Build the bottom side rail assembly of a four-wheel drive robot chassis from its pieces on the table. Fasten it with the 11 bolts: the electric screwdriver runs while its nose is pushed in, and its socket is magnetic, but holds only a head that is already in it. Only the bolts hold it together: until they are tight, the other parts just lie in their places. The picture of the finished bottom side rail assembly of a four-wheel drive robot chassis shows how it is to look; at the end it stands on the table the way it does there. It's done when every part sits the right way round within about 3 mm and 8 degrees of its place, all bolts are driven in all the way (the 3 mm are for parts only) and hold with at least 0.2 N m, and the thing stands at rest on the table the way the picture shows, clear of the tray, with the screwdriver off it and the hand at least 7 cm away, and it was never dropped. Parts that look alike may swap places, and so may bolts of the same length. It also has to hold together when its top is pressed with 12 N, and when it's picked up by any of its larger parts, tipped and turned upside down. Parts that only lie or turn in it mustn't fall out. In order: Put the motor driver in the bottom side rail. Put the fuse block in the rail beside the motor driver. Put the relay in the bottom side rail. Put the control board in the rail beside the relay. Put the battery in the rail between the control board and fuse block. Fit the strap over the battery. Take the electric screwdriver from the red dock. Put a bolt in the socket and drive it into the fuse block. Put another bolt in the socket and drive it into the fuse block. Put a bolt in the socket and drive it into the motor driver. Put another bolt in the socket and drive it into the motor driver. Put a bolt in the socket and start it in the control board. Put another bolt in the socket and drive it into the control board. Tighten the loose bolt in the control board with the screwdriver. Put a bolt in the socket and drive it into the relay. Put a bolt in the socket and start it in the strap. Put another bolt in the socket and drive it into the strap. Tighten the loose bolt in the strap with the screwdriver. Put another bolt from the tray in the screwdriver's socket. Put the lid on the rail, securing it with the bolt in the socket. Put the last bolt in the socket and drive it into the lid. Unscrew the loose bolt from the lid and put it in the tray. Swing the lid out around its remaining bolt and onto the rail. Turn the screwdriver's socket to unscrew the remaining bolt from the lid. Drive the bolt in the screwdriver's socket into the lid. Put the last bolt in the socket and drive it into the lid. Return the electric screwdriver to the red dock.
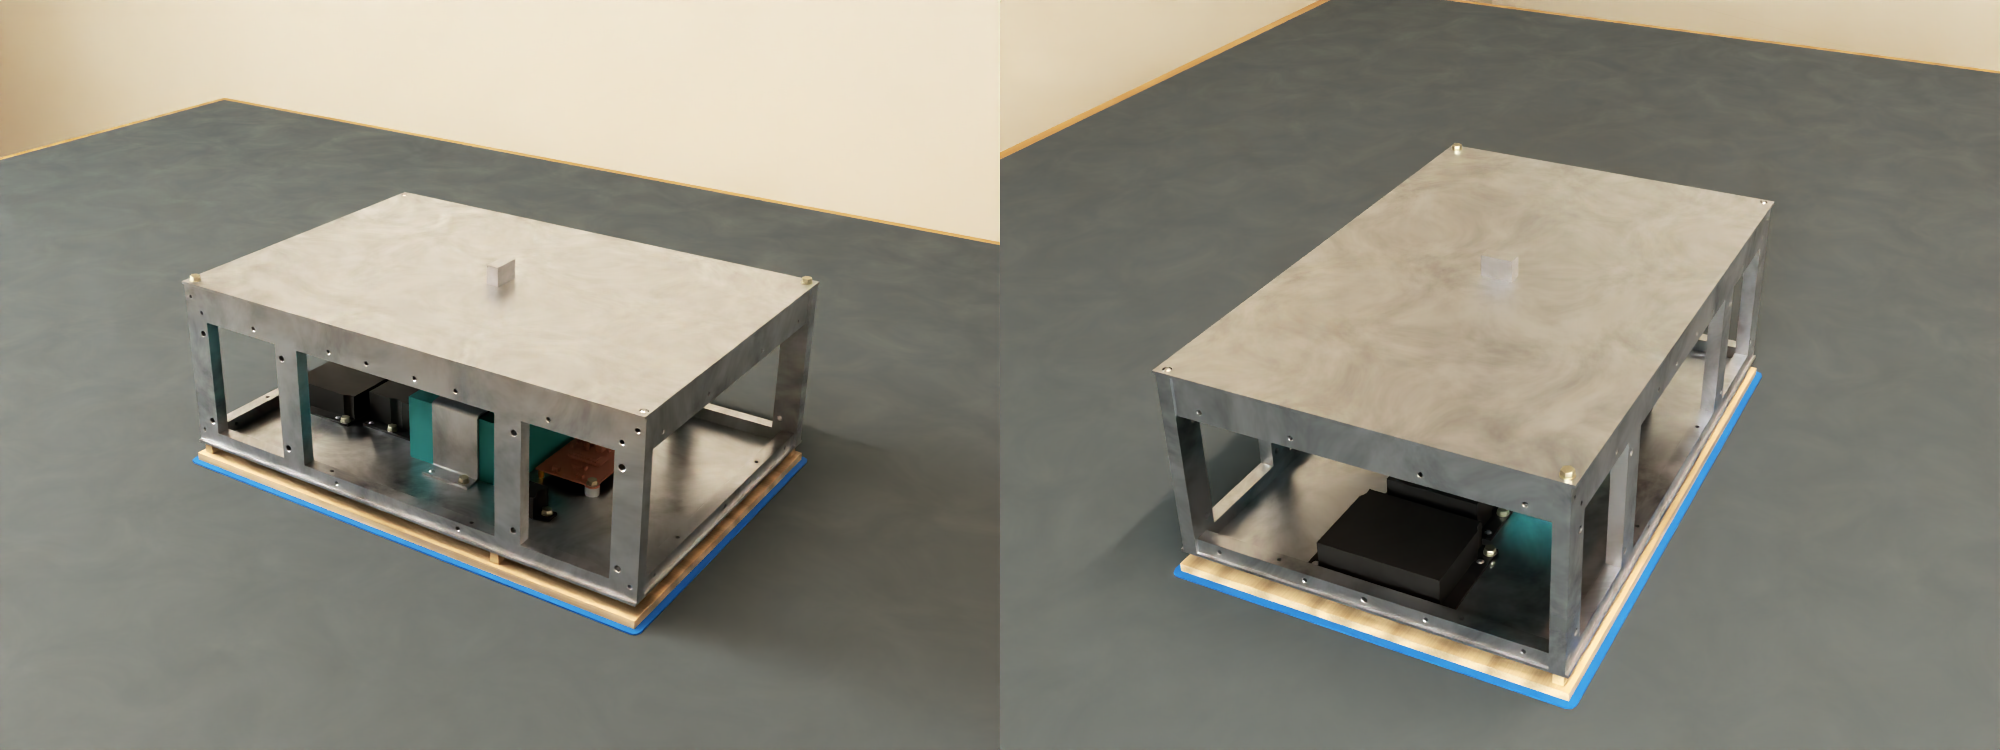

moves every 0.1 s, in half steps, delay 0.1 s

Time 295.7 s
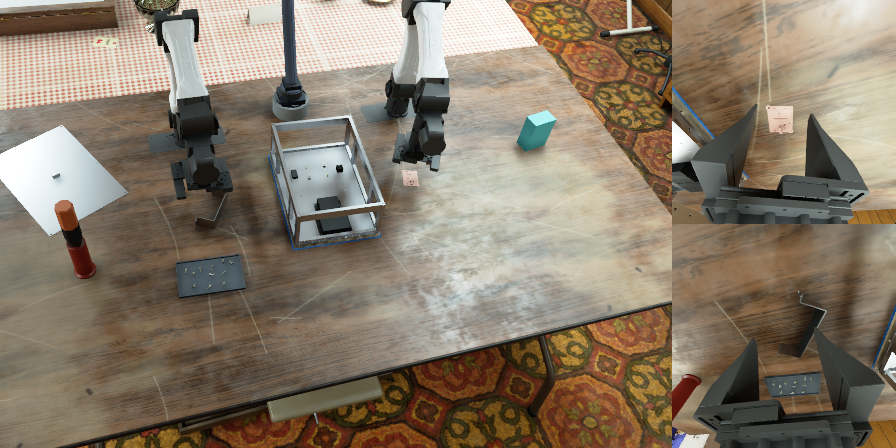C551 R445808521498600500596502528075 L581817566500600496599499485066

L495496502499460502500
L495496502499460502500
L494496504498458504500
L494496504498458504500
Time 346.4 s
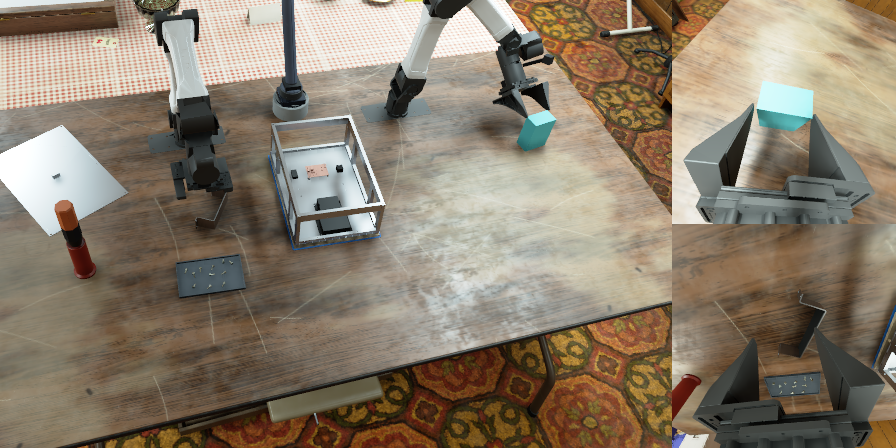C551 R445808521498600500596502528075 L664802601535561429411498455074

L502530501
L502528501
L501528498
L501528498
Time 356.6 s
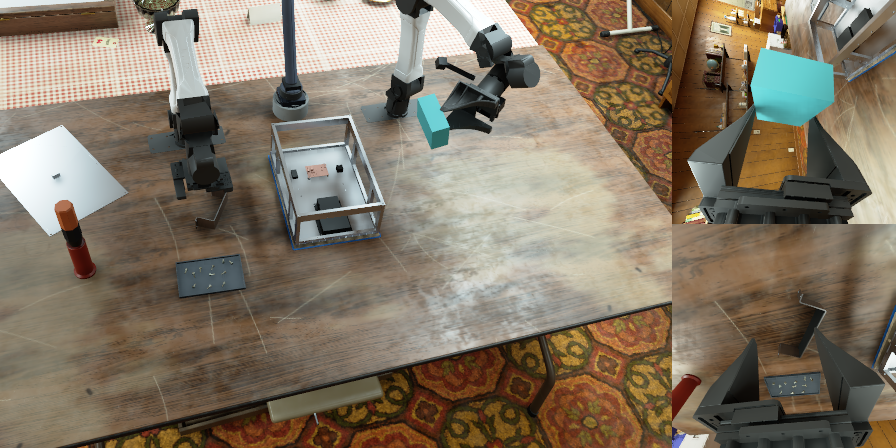C551 R445808521498600500596502528075 L582760541442529424520596522070

L428482497482534482500
L428484497482534482500
L429486498480534481500
L428488500480534481500
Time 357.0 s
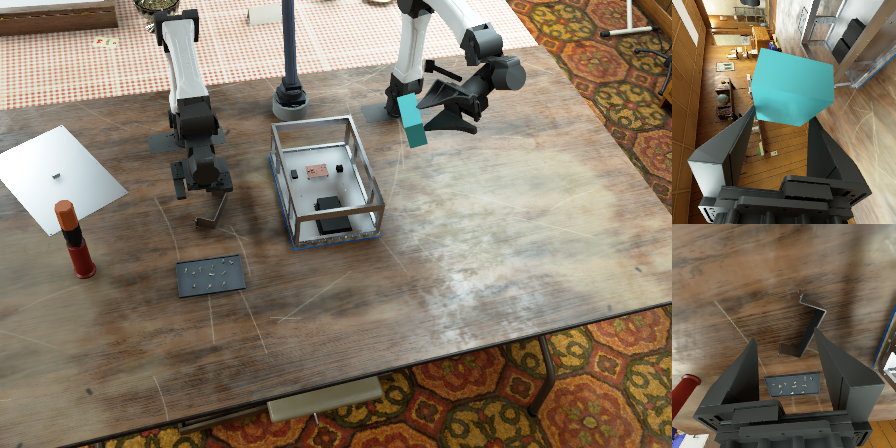C551 R445808521498600500596502528075 L572760540434532432537593508070

L428492502480534481500
L431494503481534484500
L434498502481534484500
L434502502480534481500
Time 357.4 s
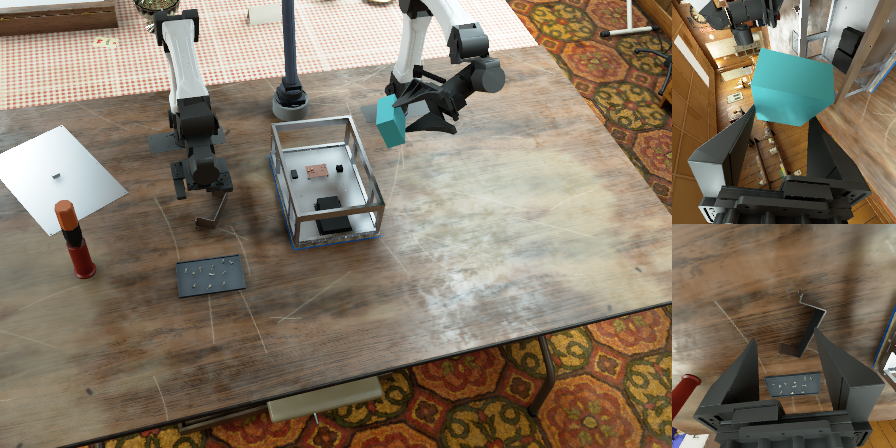C551 R445808521498600500596502528075 L559760539426537443552584486070

L436504503480534481500
L439506505481534484500
L441508506481534484500
L441512506479534483500
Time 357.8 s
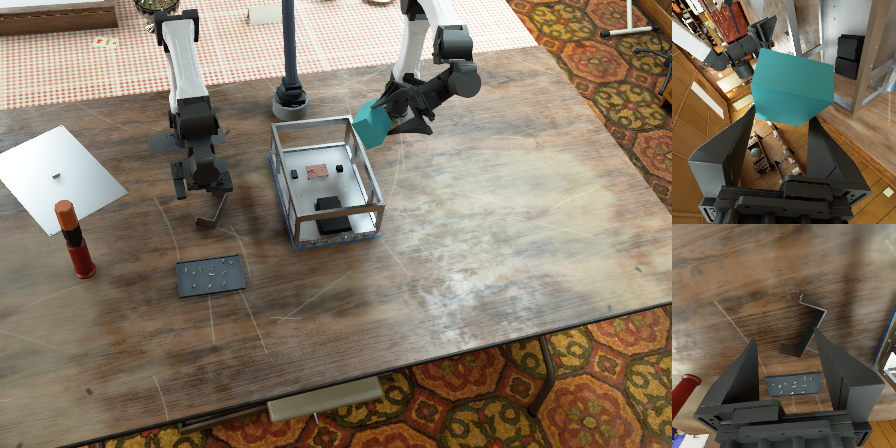C551 R445808521498600500596502528075 L549764538422543455560573466070

L441516506480534481500
L442520504480532481500
L445524502479532483500
L448528501481532484500
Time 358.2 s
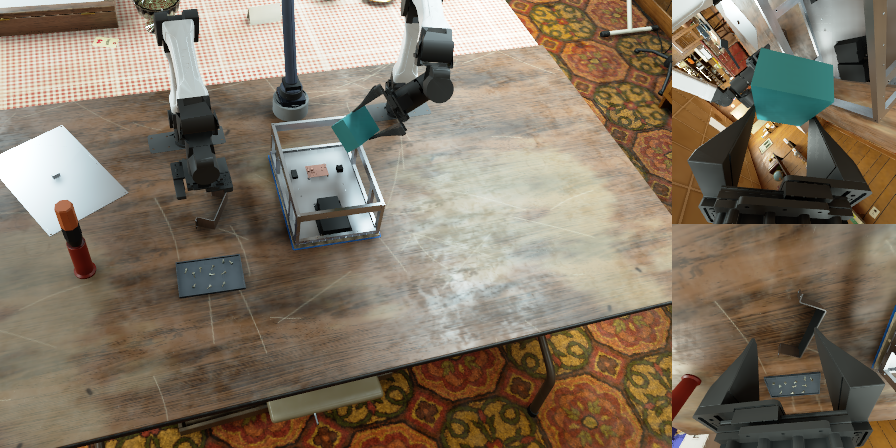C551 R445808521498600500596502528075 L539769539421551465561558446070

L448532501479532483500
L453536501480532481500
L455540500479532480500
L458548499479532480500
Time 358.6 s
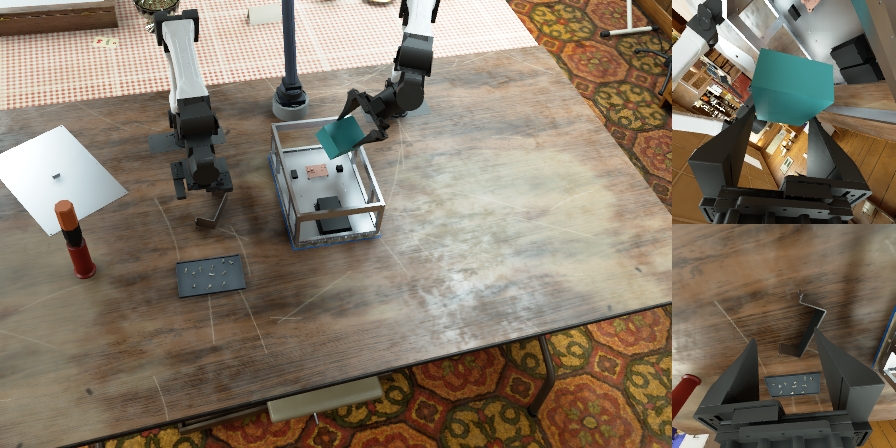C551 R445808521498600500596502528075 L532776538423559475556542428070

L461554498478530482500
L463562493478530482500
L465566489478528482500
L471570487477528479500
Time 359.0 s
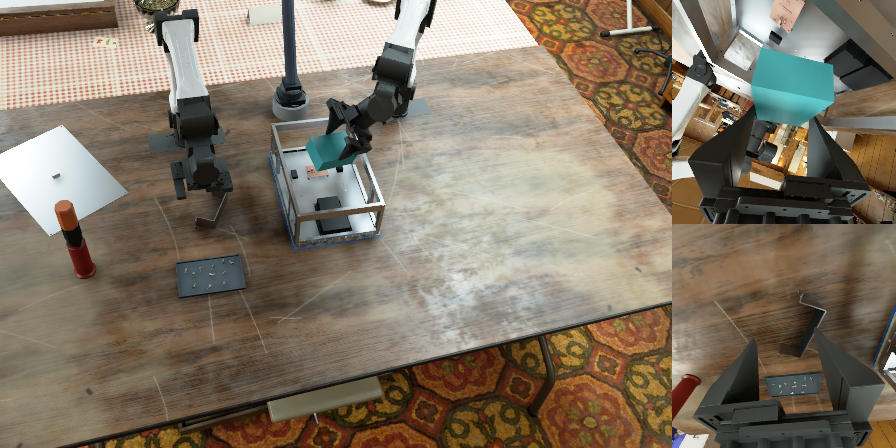C551 R445808521498600500596502528075 L526788538429568482545524414070

L474572489476526481500
L479570489478522482500
L480560490480518486500
L485542490484512492500
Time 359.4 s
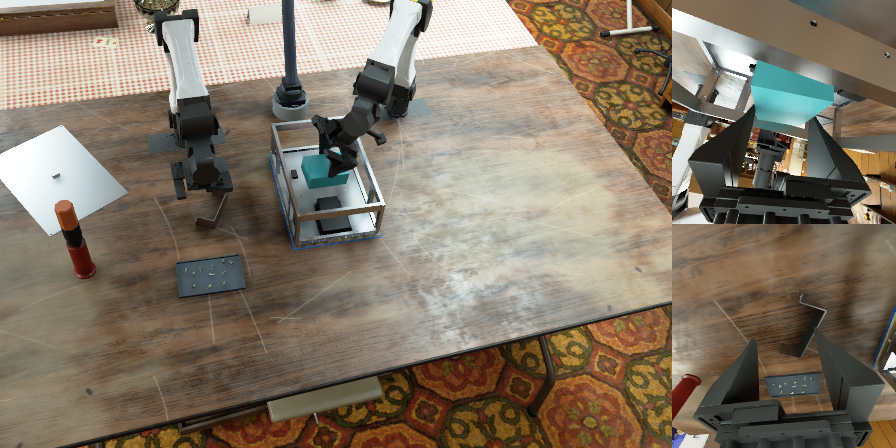C551 R445808521498600500596502528075 L523803536437576483533506406070

L488524492488508496500
hold
hold
L492496494
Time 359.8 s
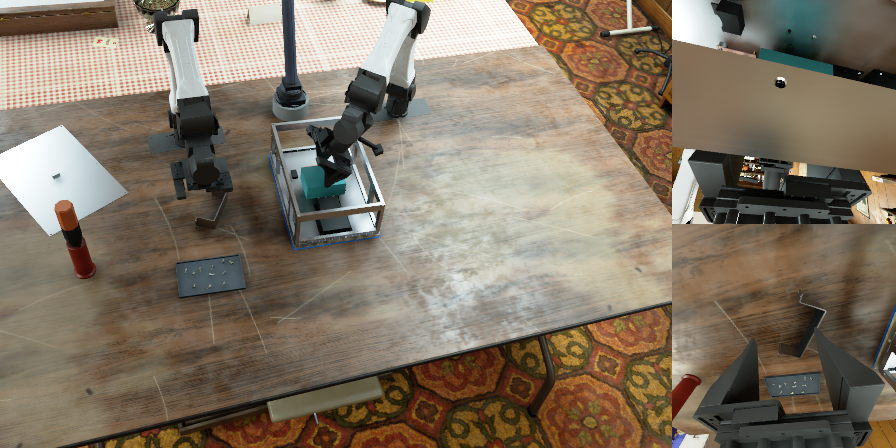C551 R445808521498600500596502528075 L522810536441579482528499404070

hold
hold
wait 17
L493496492
L494504495
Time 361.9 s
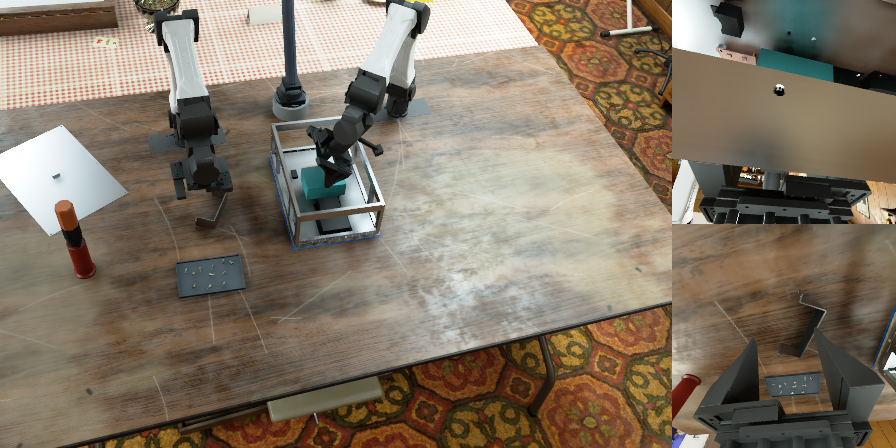C551 R445808521498600500596502528075 L522810536442579482528499404070

L493508496498502504500
L494506495
hold
hold
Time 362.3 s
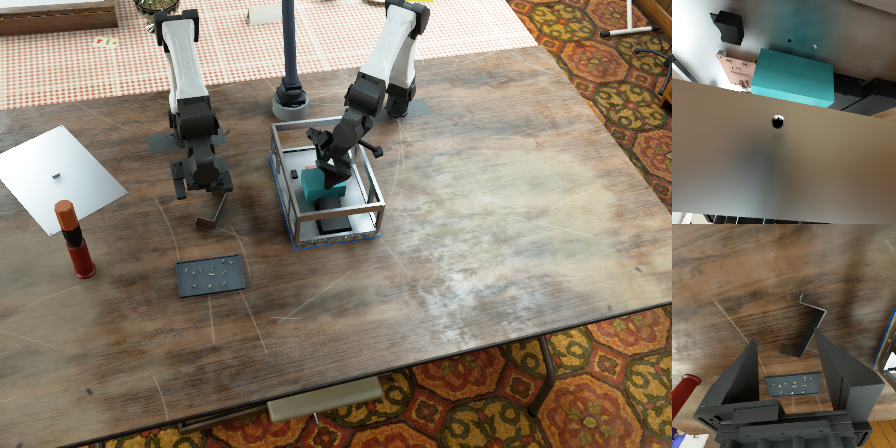C551 R445808521498600500596502528075 L522812536442580483527499404070

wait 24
L490496493
hold
L492498494
L494498495496502503500
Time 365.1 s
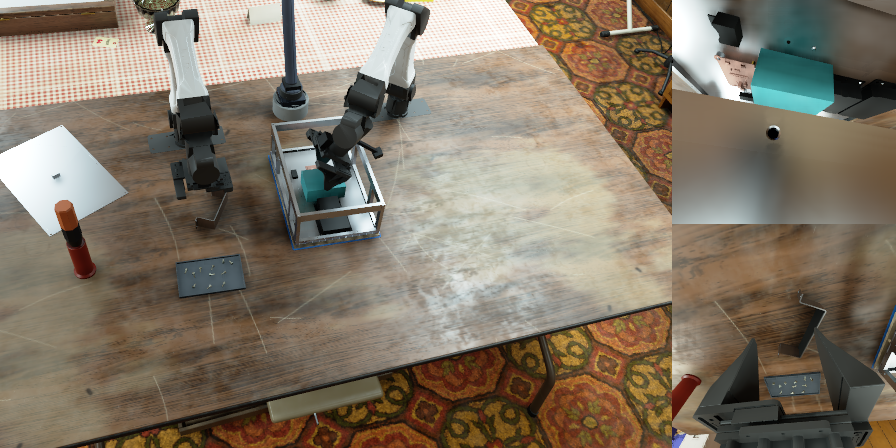C551 R445808521498600500596502528075 L522813536442579483527499404070

L494498495
hold
L492496494
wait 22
L494496495496502503508
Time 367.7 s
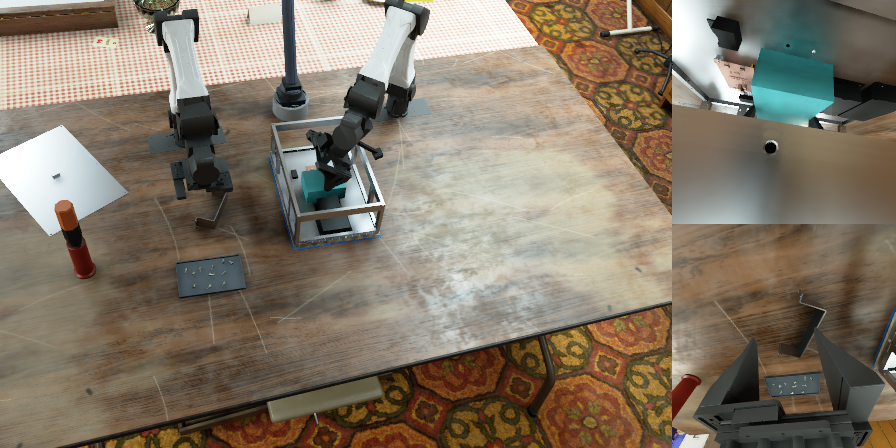C551 R445808521498600500596502528075 L522813536442580483527499404070

L496500498499502502500
L504504502500500500514
L503504504501500498500
hold
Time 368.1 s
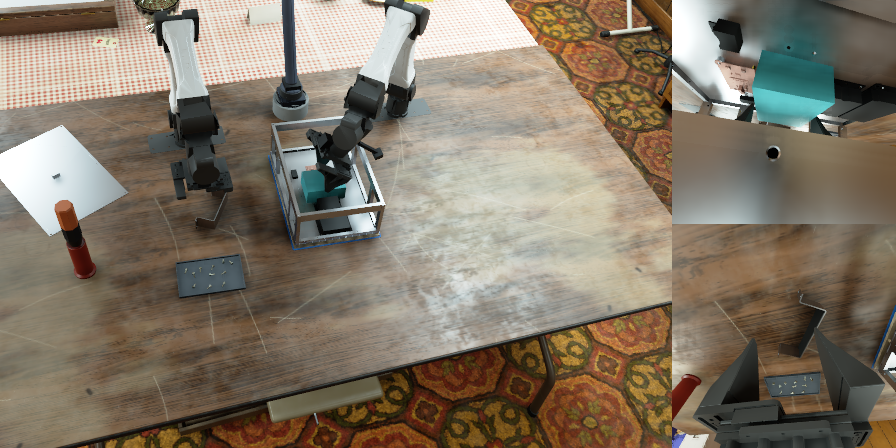C551 R445808521498600500596502528075 L523814536442580483527500404075

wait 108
R503500499500502500500 L500498500
R504502496500506500500 L501492503
R508504488500514500500 L501484503
R513506482500522500497 L503478504
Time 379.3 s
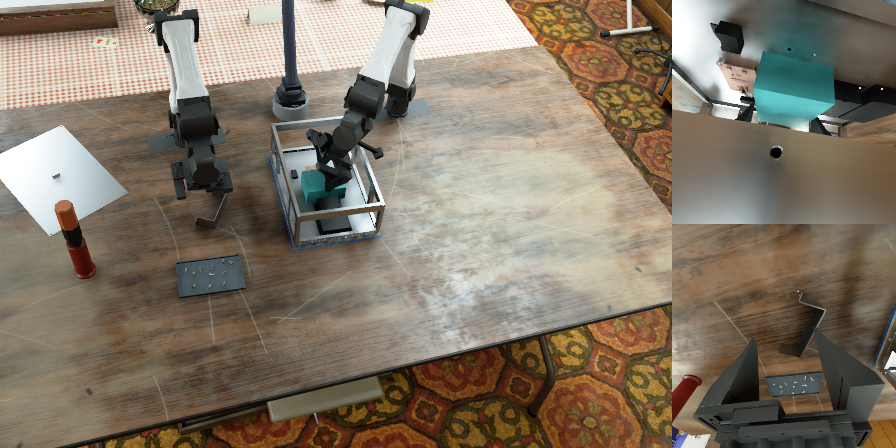C551 R446808521498600500597502526075 L523813537443580483527500404075

R520512474498530499500 L506474505501500498500
R525516468497534501497 L511472510502498496500
R527520464497538501500 L521468513503494495500
R527522464498538499497 L533464514505488491500
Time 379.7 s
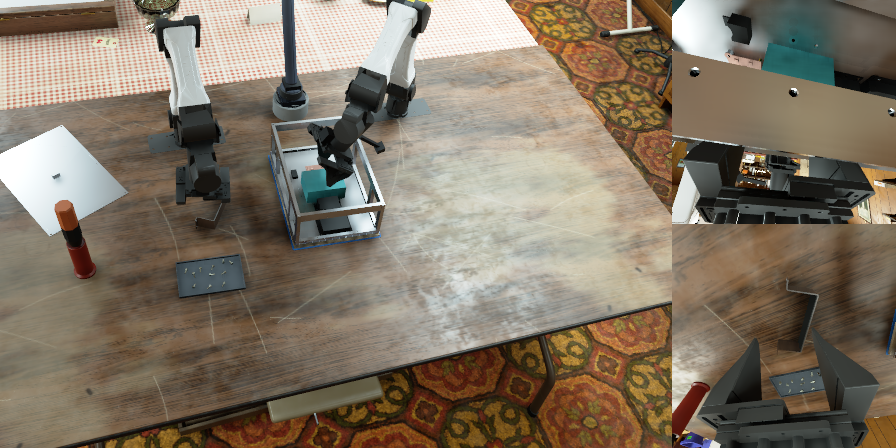C551 R449810517498600500600502509069 L524809538443581484527500404075

R528522467500536500500 L546458514505480489500
R524520470499532502497 L556452513505472489500
R519516476499526502500 L558452509505466491500
R513510482498518499497 L554456505504462493500
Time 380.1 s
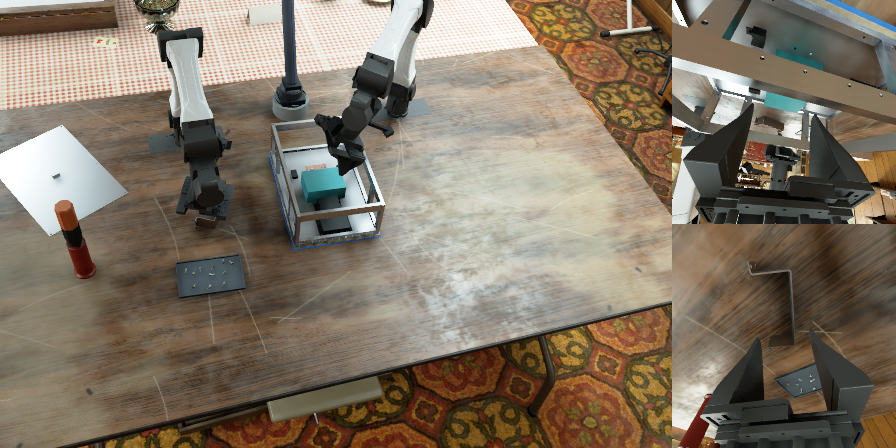C551 R454814510498600500599502485063 L531801541450585480538500407075

R508506488 L549460500504460493500
R505502494500504500497 L547464499504458496500
L546468498504460497500
R501500498500500500497 L543472499505460498500
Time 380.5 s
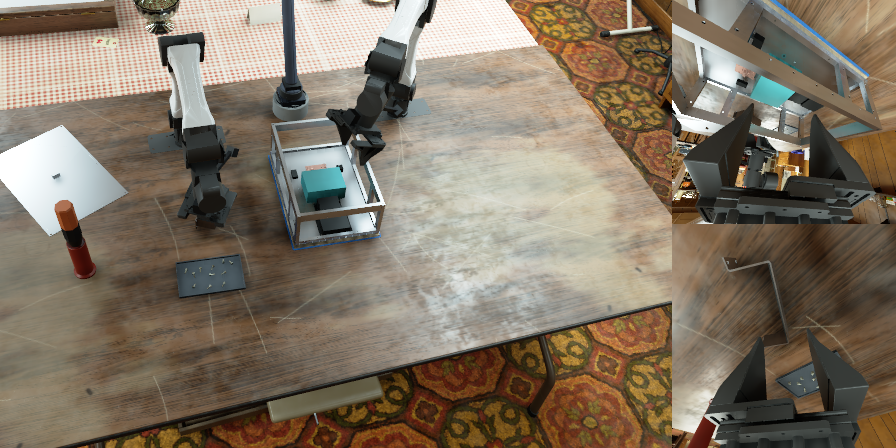C551 R455815508498600500597502477057 L540793542461587471560500420075

L540476500505460498500
R500502500500500500497 L539478502505458498500
L543480504505458498500
R500500500500500500497 L545482505507458499500
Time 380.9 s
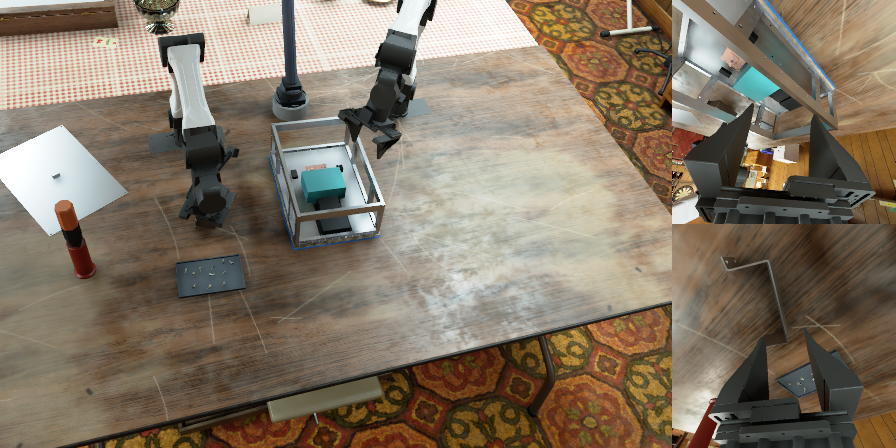C551 R455815508498600500597502477051 L547788542471589465579502438075

R500500500 L544488506507460499500
R500500500500500500497 L545492509507460499500
L547496513509460500500
R500500500500500500497 L550496516510460498500
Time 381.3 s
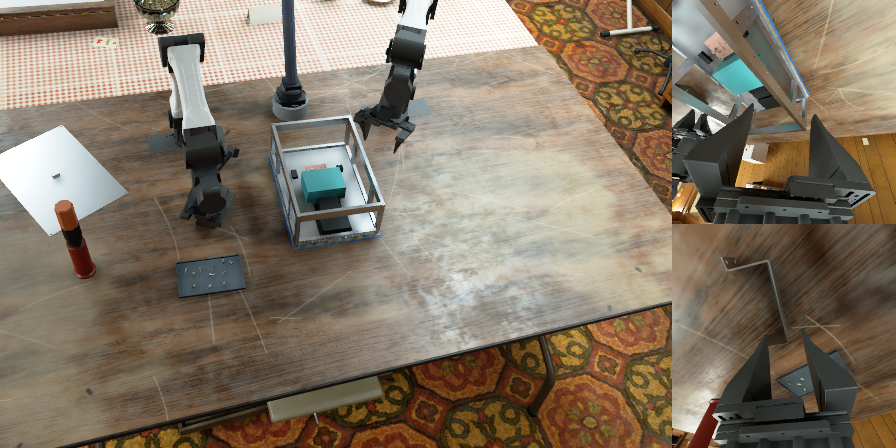C551 R455815508498600500597502477045 L555786544482591463592503462075

L550498521513462497500
R500500500500500500497 L553502524513462497500
L552504531514462498500
R500500500500500500497 L554508536517462497500
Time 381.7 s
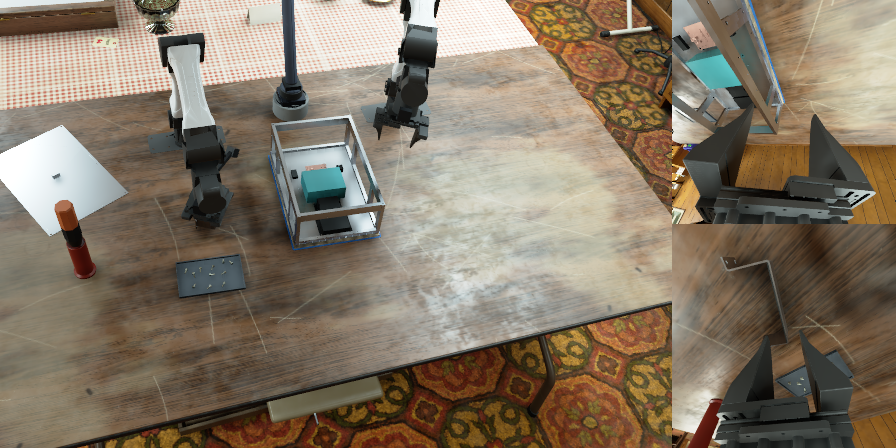C551 R455815508498600500597502477039 L563785547492594466599504486075

L555512541520464496500
R500500500500500500497 L558516545521464495500
L562520549524468497500
R500500500500500500497 L568522552526470497500
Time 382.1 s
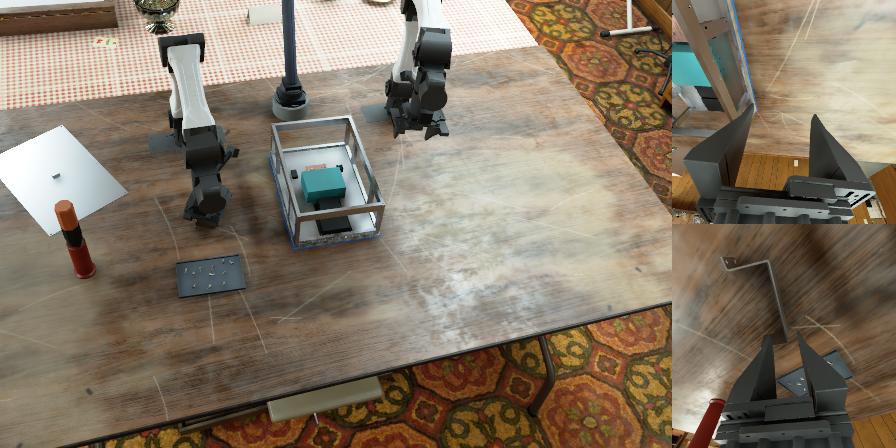C551 R455815508498600500597502477033 L573787554501597477599502511075

L564526555525476499500
R500500500500500500497 L560528555522482500500
L547524544517488502500
R500500500500500500497 L534516531512492504500
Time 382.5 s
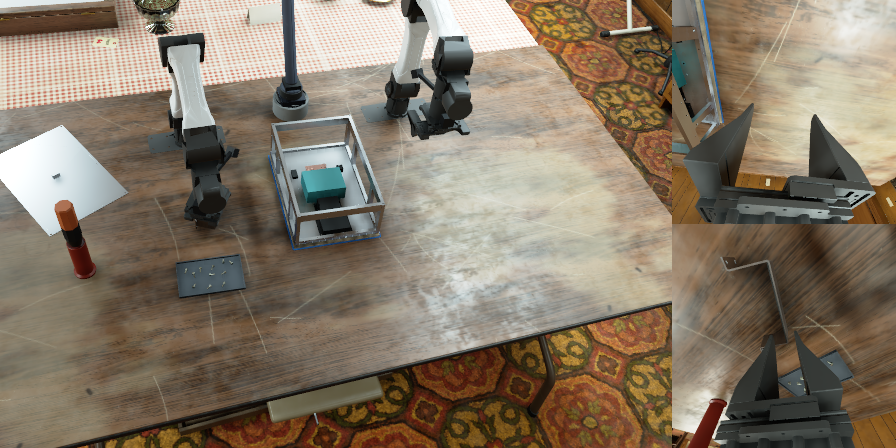C551 R455815508498600500597502477027 L585791564504600493596498527075

L521510517
R500500500500500500497
hold
R500500500500500500497 L500500500
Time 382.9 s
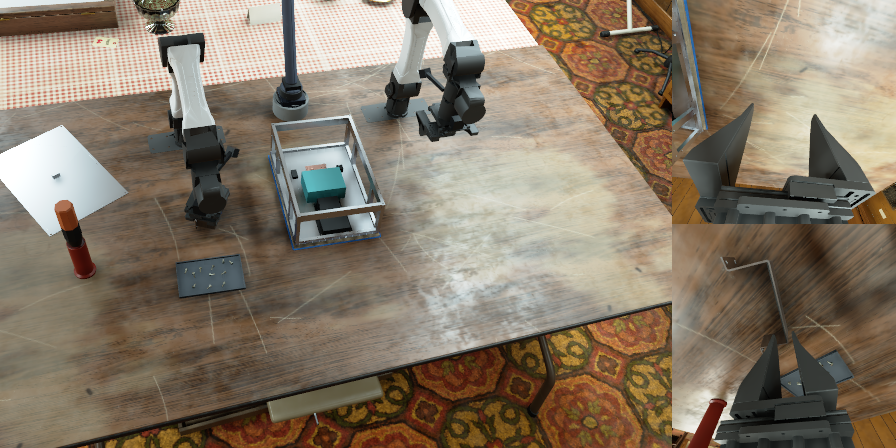C551 R455815508498600500597502477021 L589793567503600498595498531075

hold
R500500500500500500497
hold
hold
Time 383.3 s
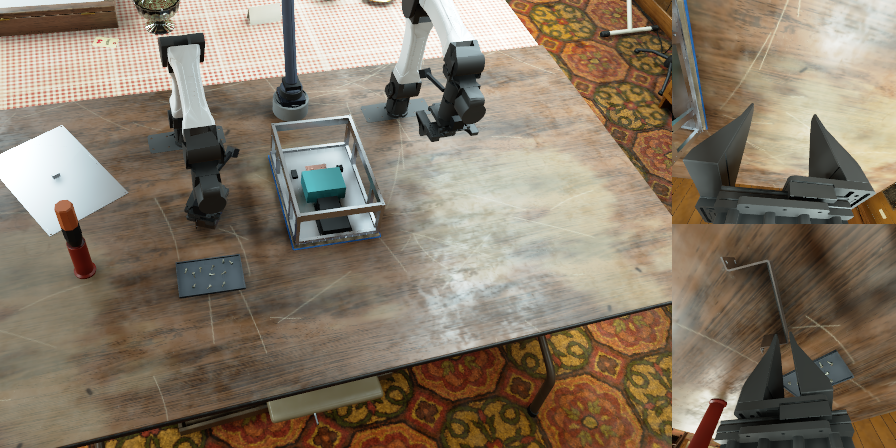C551 R455815508498600500597502477015 L589793567503600498595498531075

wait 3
R500500500500500500503
hold
R500500500500500500497
hold
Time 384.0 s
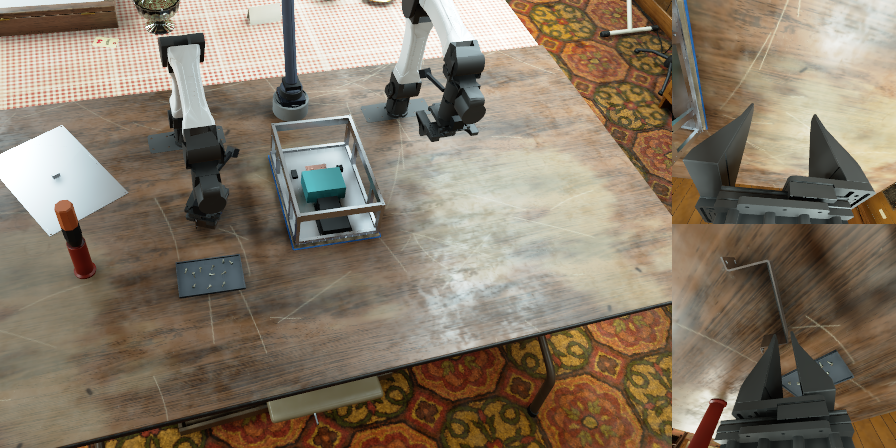C551 R455815508498600500597502477018 L589793567503600498595498531075

hold
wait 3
R500500500500500500503
hold
R500500500500500500497
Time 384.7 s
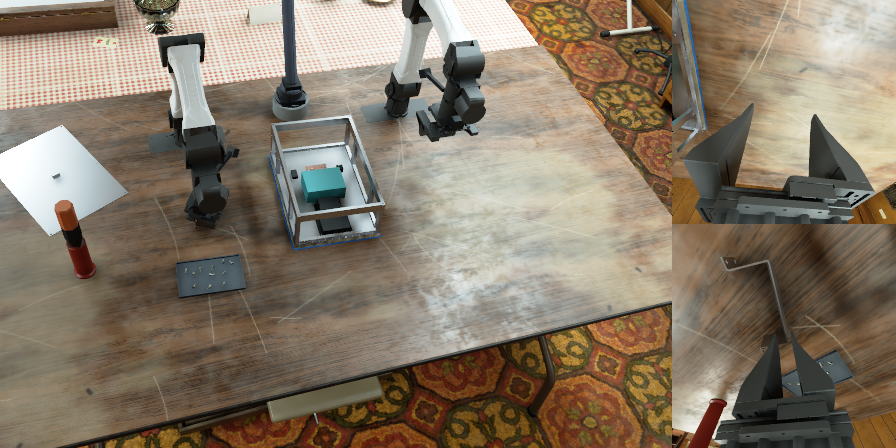C551 R455815508498600500597502477018 L589793567503600498595498531075

hold
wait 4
R502504501500500500503
R504506502
R501508503499500502500
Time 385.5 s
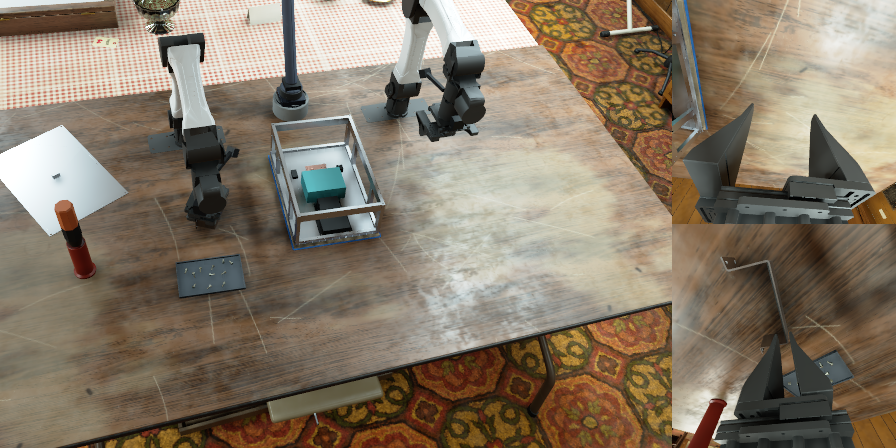C551 R455816508498600500597502477015 L589793567503600498595498531075

R500510504499500502496
R500516504
R501522503
R500524500
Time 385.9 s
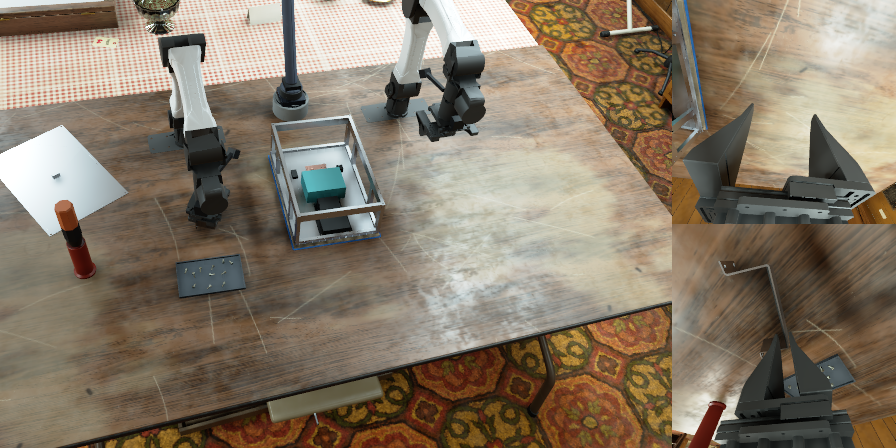C551 R456818509498600500597502477014 L589793567503600498595498531075

R500522500
R500514500
hold
R500504500500500500496
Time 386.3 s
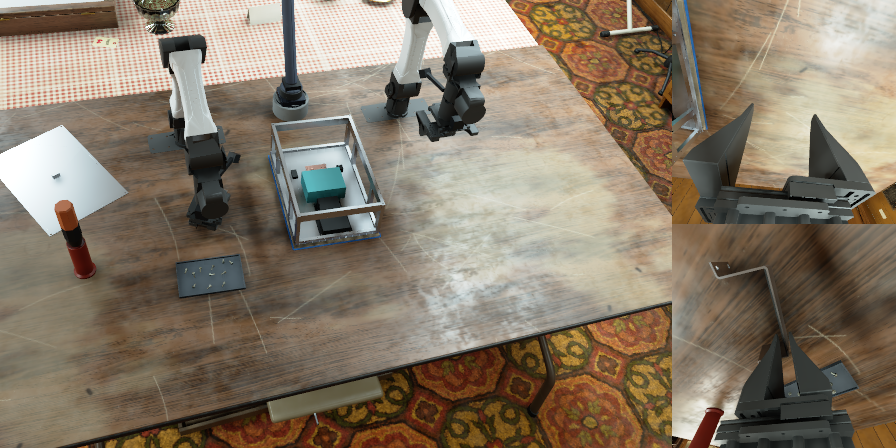C551 R456821509498600500597502477014 L589793567503600498595498531075

hold
hold
R503504499500500500497
hold
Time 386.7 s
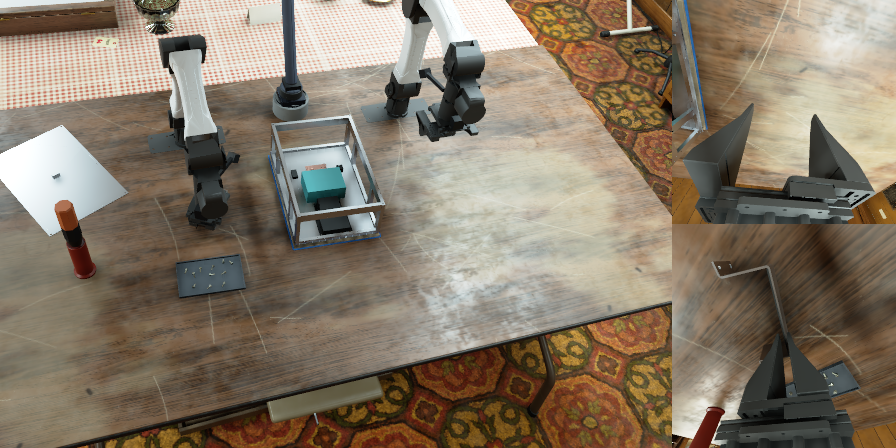C551 R455821509497600500597503477010 L589793567503600498595498531075

R504504497501500498497
hold
hold
R502504501
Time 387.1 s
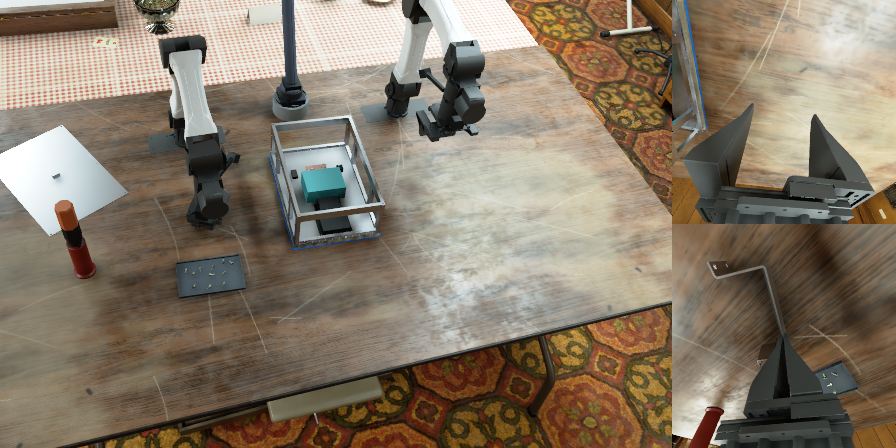C551 R456821509497600500597503478002 L589793567503600498595498531075

hold
R502504501500500500506
hold
hold
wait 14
